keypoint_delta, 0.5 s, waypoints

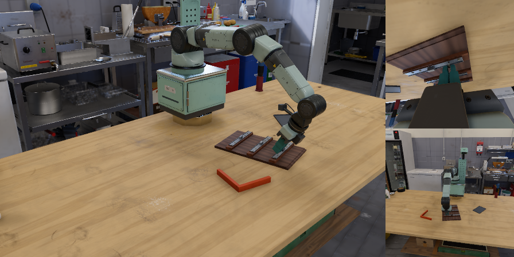R 319 600 1206, -34 87 36, -72 0 -69, 6. Camera 647, 0 40 92, 100 0 0

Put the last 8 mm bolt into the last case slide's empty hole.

R505477517505499502510500510
